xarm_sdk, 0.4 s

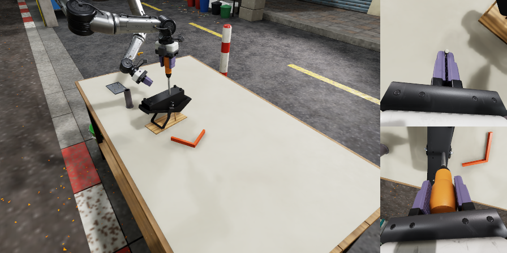R 567 -103 336, 0 1 -100, 100 2 0, 37. L 313 68 100, 80 21 -57, 26 -97 0, 2. Base. Camera 1166 -1004 788, -37 70 -61, 88 47 0
right.set_servo_cartesian([566.5, -102.7, 336.4, -179.7, -0.4, 91.0])
right.set_gripper_position(335)
left.set_servo_cartesian([313.1, 68.5, 100.2, 179.9, -55.4, 15.2])
left.set_gripper_position(15)
base.move(0.0, 0.0, 0.0)

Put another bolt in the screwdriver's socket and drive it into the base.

right.set_servo_cartesian([565.0, -101.1, 353.3, -179.8, -0.4, 91.0])
right.set_gripper_position(0)
left.set_servo_cartesian([313.3, 68.5, 100.2, 180.0, -55.4, 15.1])
left.set_gripper_position(0)
